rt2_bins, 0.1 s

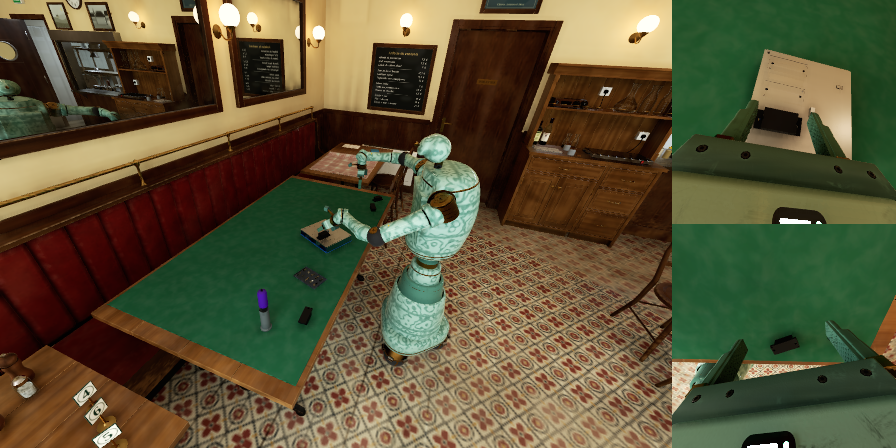R 437 -569 190, 0 0 -100, 0 -100 0, 110. L 623 -52 109, 53 -47 -71, -66 -75 0, 70. Base. Camera 435 1353 996, 7 -85 -52, -99 -11 4

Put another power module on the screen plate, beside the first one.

0 127 128 128 128 128 132 0 126 130 128 128 128 128 94 128 128 128
